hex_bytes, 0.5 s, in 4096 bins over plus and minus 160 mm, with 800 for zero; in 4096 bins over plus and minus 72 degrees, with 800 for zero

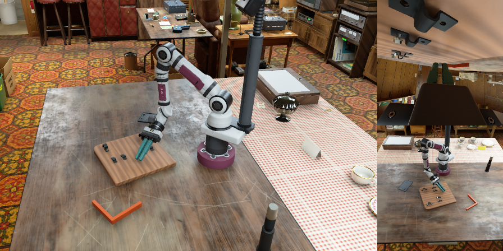R -183 882 1163, -40 51 -76, 88 0 -47, 8. Camera 932, 2 52 85, 100 -3 0

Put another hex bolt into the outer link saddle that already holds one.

6118DA75B73784F76BFF0
